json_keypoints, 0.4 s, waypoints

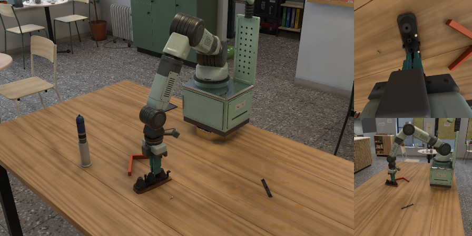R 474 86 60, -1 0 -100, -17 -99 0, 8. Camera 1294 986 883, -65 -62 -45, -69 73 -1
{"arm": {"points": [475.5, 86.2, 180.3, 476.5, 99.7, 60.3, 471.7, 72.2, 60.4]}}

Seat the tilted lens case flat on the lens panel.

{"arm": {"points": [474.9, 85.2, 179.1, 475.6, 95.9, 59.2, 472.2, 76.1, 59.1]}}
